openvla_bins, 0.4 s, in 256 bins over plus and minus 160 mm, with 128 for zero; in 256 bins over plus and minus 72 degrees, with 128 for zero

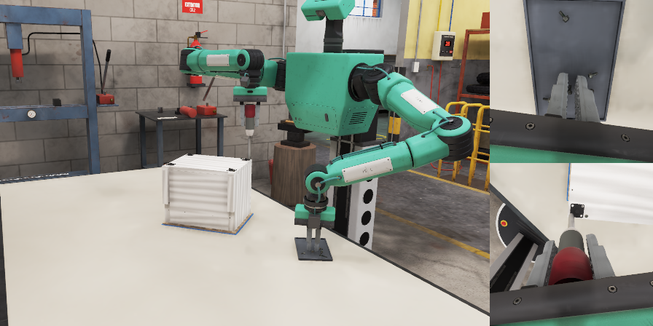R 17 -137 1522, -1 97 23, -100 -2 3, 36. L 198 243 1303, -1 95 30, 98 7 -18, 10. Base. Camera 559, 2 -97 -24

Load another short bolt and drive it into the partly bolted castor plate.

128 129 128 128 128 128 62 128 128 128 129 128 128 23 128 128 128
